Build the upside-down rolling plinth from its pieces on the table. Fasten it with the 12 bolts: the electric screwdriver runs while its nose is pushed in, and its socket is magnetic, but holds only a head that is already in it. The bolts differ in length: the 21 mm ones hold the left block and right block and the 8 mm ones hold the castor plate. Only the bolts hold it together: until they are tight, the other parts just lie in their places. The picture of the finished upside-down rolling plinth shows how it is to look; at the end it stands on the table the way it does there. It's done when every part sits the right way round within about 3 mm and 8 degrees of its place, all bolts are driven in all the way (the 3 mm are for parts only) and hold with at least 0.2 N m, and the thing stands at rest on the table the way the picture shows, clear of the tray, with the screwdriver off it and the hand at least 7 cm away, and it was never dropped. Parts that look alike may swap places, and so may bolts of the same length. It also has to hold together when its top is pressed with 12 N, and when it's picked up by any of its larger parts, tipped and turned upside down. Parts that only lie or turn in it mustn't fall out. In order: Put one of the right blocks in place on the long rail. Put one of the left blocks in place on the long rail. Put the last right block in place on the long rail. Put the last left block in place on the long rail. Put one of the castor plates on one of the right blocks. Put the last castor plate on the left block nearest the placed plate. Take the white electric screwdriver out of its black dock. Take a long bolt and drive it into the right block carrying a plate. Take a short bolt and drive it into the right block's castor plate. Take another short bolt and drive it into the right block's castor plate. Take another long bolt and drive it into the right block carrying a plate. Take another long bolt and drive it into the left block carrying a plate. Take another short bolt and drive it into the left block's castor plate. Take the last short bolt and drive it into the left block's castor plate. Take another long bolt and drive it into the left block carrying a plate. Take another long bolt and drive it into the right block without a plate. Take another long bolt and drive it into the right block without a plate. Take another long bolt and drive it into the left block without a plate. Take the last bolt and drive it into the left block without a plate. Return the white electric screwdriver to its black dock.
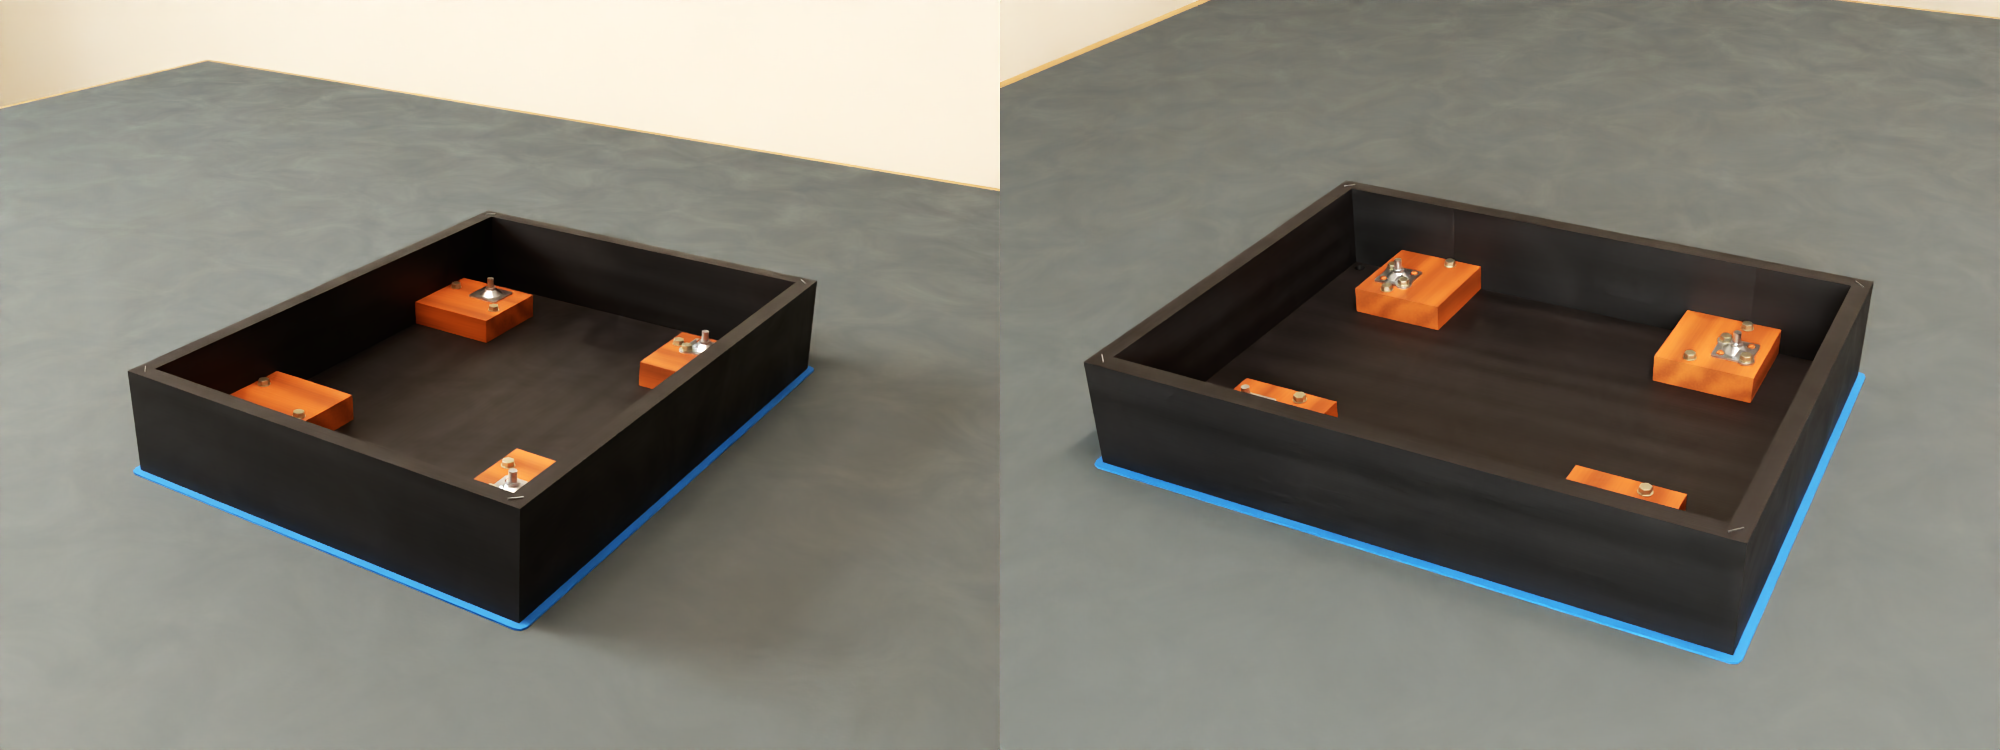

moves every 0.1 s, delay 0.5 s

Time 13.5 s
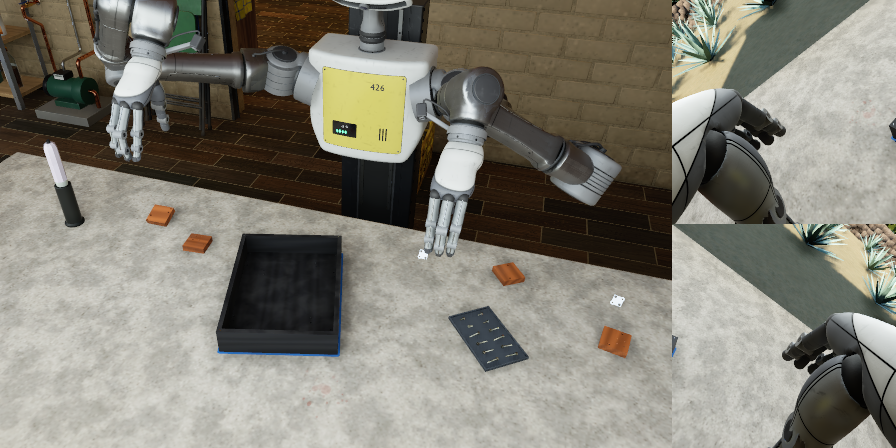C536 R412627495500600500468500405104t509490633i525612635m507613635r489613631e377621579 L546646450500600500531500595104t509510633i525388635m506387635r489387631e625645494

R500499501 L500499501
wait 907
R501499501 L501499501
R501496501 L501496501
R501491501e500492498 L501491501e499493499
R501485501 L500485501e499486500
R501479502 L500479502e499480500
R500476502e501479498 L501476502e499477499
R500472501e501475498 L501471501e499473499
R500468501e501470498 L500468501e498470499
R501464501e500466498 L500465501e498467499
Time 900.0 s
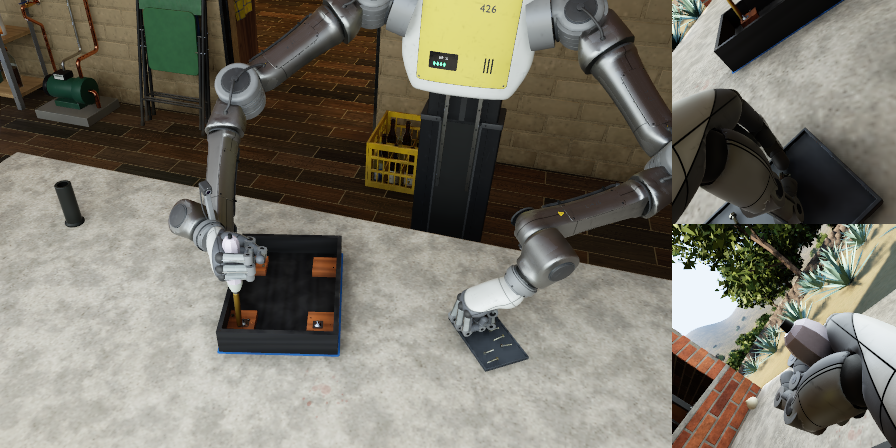C536 R471662448597498478478497403000t523566614i522545569m506544569r489540564e446631560 L570713452499600504600500509001t518462623i519436624m507453580r489456571e669641491

R501503501 Lt501497500i500501501
Ri501506494 Lt500498499i500501500
L501502501t501495499i501504499m500500498r500500498
Lt501494498i501506498m500500496r500500497
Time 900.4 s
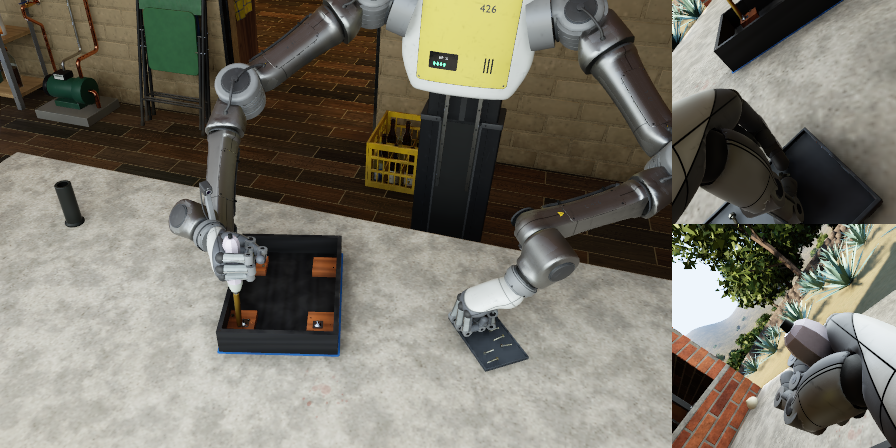C536 R471662448598498478478496403000t523566614i522545569m506544569r489540564e446631560 L570713451500600504600500509001t518462623i519437623m507453580r489456571e669641491

Rm499504496 L500501501501500500500r500500497
L500499500500500500500t500496499i500504499m500500497r500500497
Lt500497499m500500497r500500497
Lt500497499i500503499m500500497r500500497
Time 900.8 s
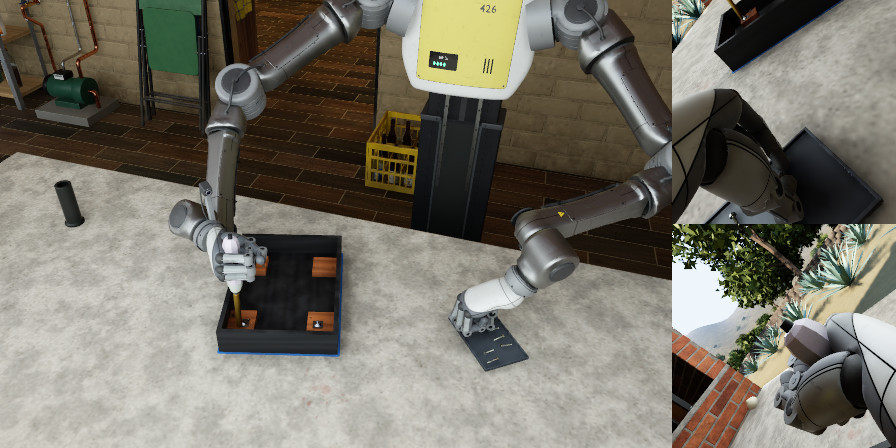C536 R471663448598498478478496403000t523566614i522545569m506544569r489540564e446631560 L571713451499600504600500509000t518460622i519438623m507453580r489456571e669641491

Lt500496499m500500497r500500497
Lt500496499m500500497r500499497
Rr500507493 Lt500499500i500500501m500500497r500499497
R501503502 L500500501t500498499i500502499m500499498r500499498
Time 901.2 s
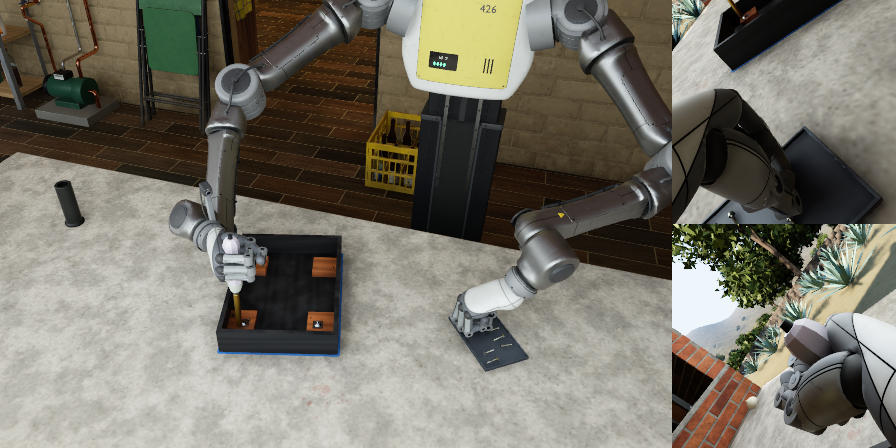C536 R471663448598498478478496403000t523566614i522545569m506544569r489540564e446631560 L571713451500600504600500509000t519456621i520442622m507453575r489456567e669641491

L500501501t500497499i501503499m500499498r500499498
L500503501m500499498r500499499
R501503501 Lt500495499i500504499m500499498r500499499
Lt500496499
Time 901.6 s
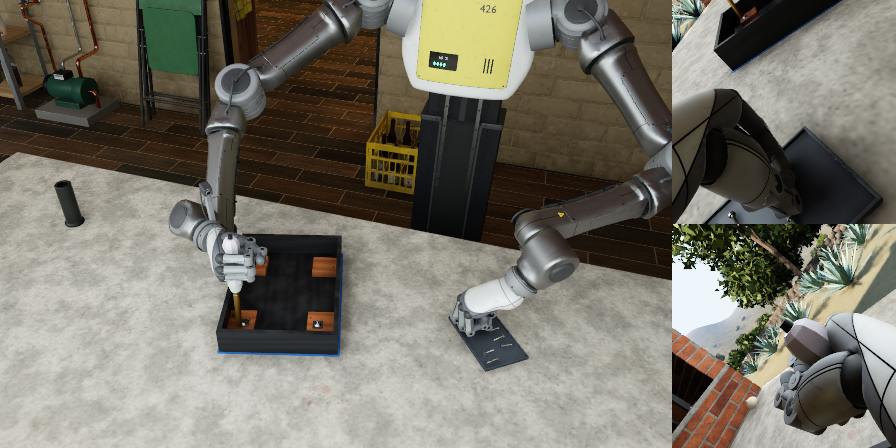C536 R471663448598498478478496403000t523566614i522545569m506544569r489540564e446631560 L571713451500600504600500509000t519455621i520443622m507453571r489455563e669641491

Li500503499
R501503501m501504496r499507494 Lt500495498
Lt500495498
Lt500495498
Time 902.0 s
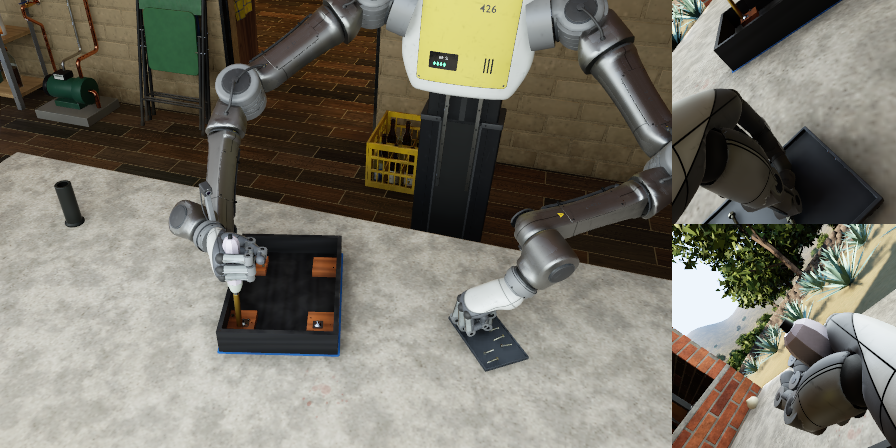C536 R471663448598498479478496402000t523566614i522544569m506543569r490540564e446631559 L570713451499600504600500509000t519455621i520443622m507452568r489454561e669641491

R501503501 Lt500495499
R501504501 L501502501t500495499
hold
Rm499504497 Lt500496498e497508504
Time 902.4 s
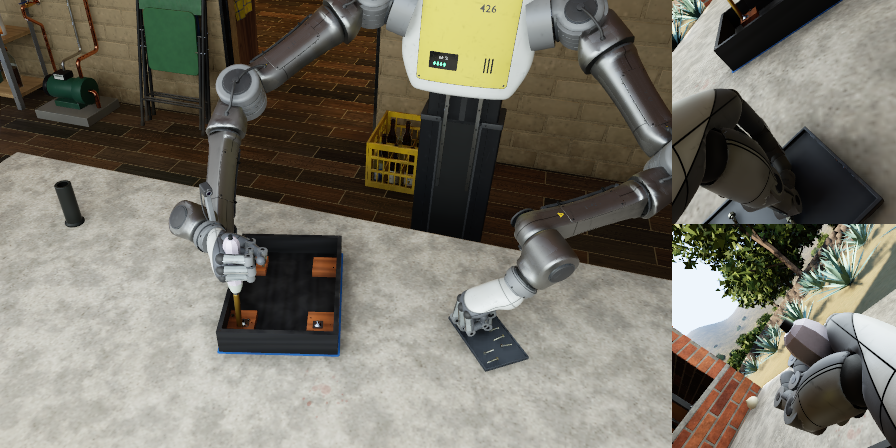C536 R471663448598498478478496403000t523566614i522544569m506543569r490540564e446631559 L570713451499600504600500509000t519455621i520443622m507452568r489454561e669641491

Lt500496498
L501497501
Rr499507494 L501490502t500497499
Rm500504496 L500484502i500502500m500500501
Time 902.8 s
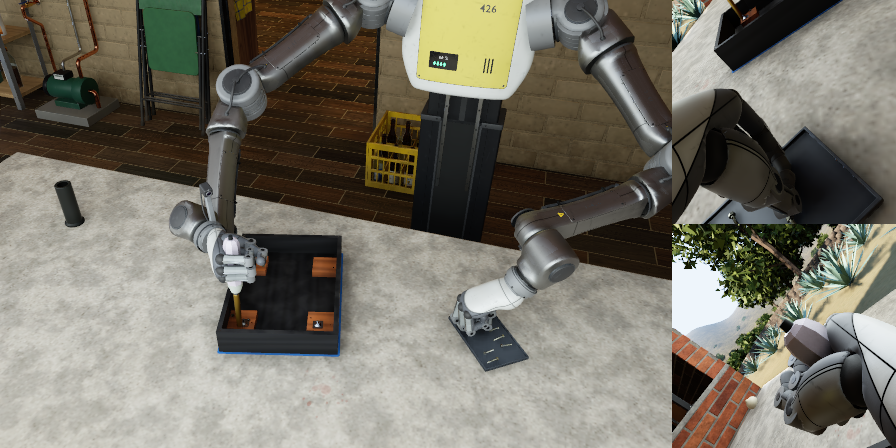C536 R471663448598498478478496403000t523566614i522544569m506543569r490540564e446631559 L570713451499600504600500509000t519455622i520443622m507452568r489454561e669641491

L500483501t500497499r500500501
L500489501t500497499m500500502
Lt500496499i500503499
hold
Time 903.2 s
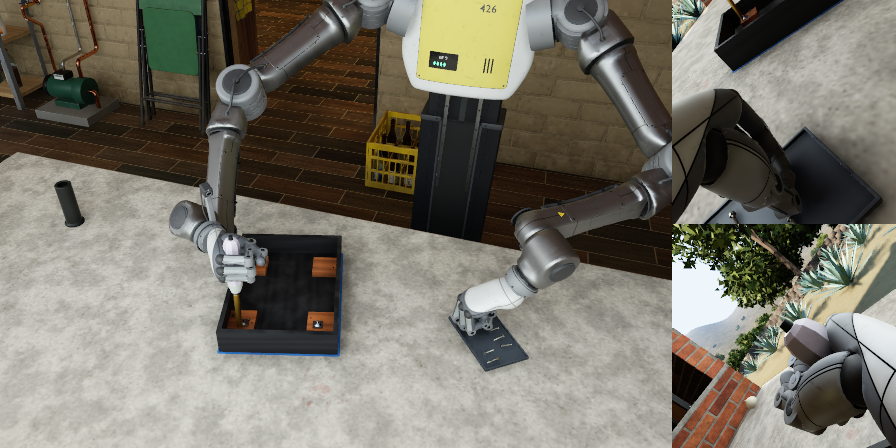C536 R471663448598498478478496403000t523566614i522544569m506543569r490540564e446631559 L571712452499600504600500509000t519455622i520443622m507452568r489454561e670642492

Lr500501501
hold
Ri500507493r498507494
hold
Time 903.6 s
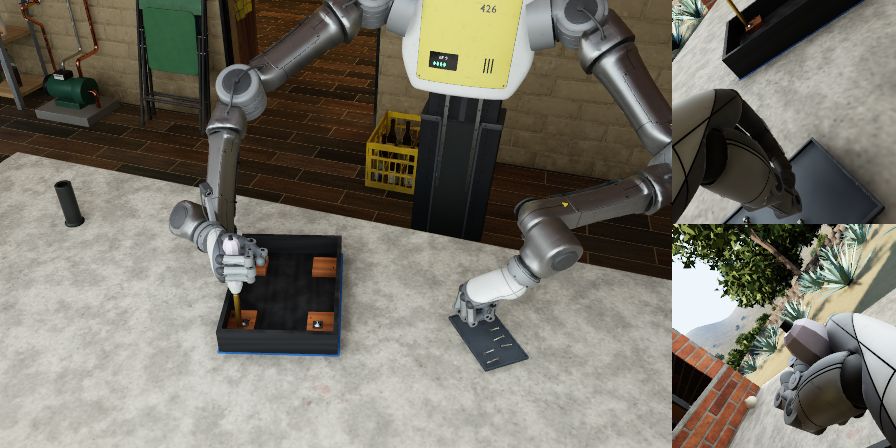C536 R471663448598498478478496403000t523566614i522544569m506543569r489540564e446631559 L571707452499600504600500509000t519455622i520443623m507452569r489454562e671640492

hold
hold
hold
Rr500507493
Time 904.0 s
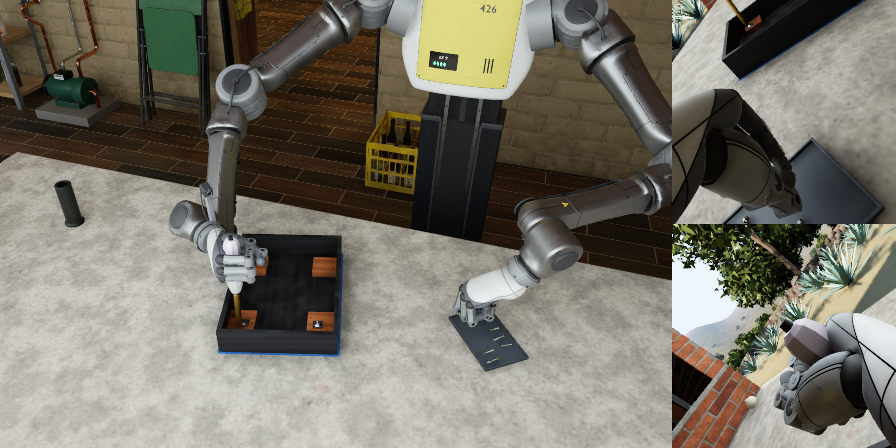C536 R471663448598498478478496403000t523566614i522544569m506543569r489540564e446631559 L571707452499600504600500509000t519455622i520443623m507452570r489455563e671640492

hold
hold
Li501503498
Rm500505496
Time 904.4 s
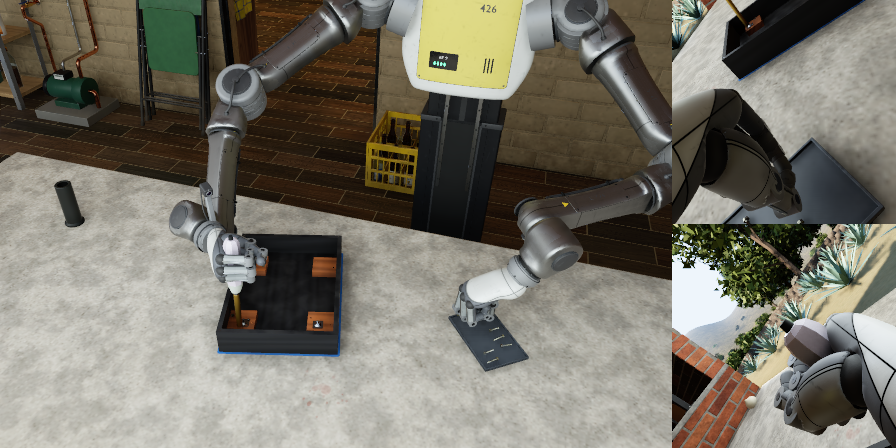C536 R471663448598499478478497403000t523566614i522545569m506543569r489540564e446631559 L571707452499600504600500509000t519455622i520443623m507452570r489455563e671640492

hold
hold
hold
hold
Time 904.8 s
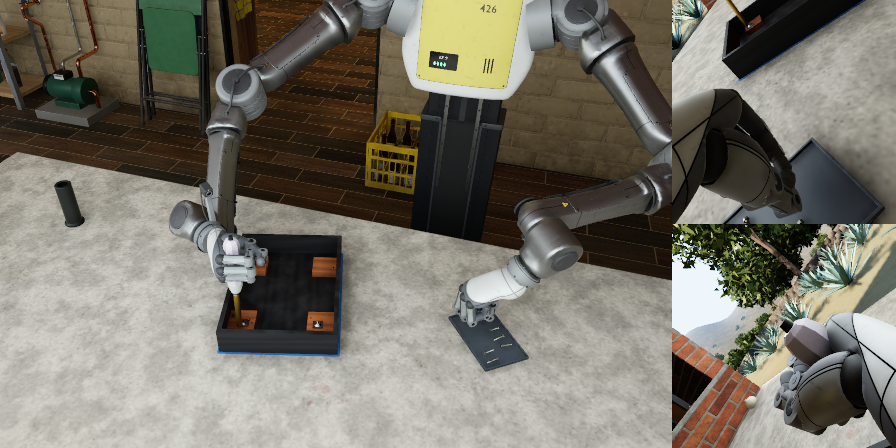C536 R471663448598498478478496403000t523566614i522545569m506543569r489540564e446631559 L571707452499600504600500509000t519455622i520443623m507452570r489455563e671640492

hold
hold
hold
hold
